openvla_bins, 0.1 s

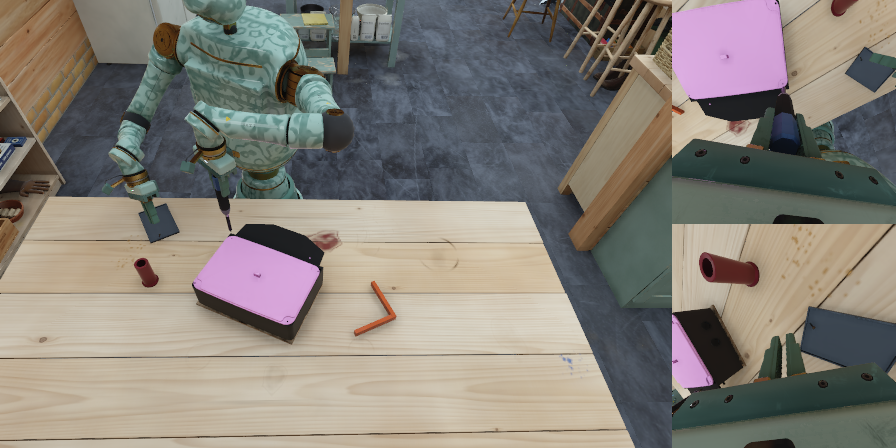R -565 -15 1281, 19 89 41, -74 -14 66, 8. L -304 -94 1092, -5 66 75, -73 -54 42, 27. Base. Camera 1083, 4 -65 -76

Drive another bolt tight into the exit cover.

127 130 131 129 99 125 21 128 128 128 128 128 128 1 128 128 128
